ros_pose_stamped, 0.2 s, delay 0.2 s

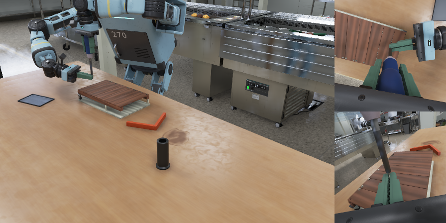R 476 6 116, -24 96 -16, 97 24 0, 2. L 474 17 250, 0 -1 -100, -22 -98 1, 34. Base. Camera 1590 935 619, -81 -38 -44, -42 91 0
right_pose: {position: {x: 0.4762, y: 0.0057, z: 0.1160}, orientation: {x: -0.469, y: -0.599, z: -0.399, w: 0.512}}
right_gripper: {position: 0.0019}
left_pose: {position: {x: 0.4739, y: 0.0166, z: 0.2503}, orientation: {x: 0.994, y: -0.110, z: -0.001, w: 0.003}}
left_gripper: {position: 0.0340}
base: {forward: 0.0000, left: 0.0000, turn_left: 0.000}

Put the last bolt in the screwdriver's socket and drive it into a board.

right_pose: {position: {x: 0.4758, y: 0.0067, z: 0.1184}, orientation: {x: -0.467, y: -0.598, z: -0.400, w: 0.514}}
right_gripper: {position: 0.0029}
left_pose: {position: {x: 0.4732, y: 0.0162, z: 0.2428}, orientation: {x: 0.994, y: -0.110, z: 0.000, w: 0.001}}
left_gripper: {position: 0.0201}
base: {forward: 0.0001, left: 0.0002, turn_left: 0.000}
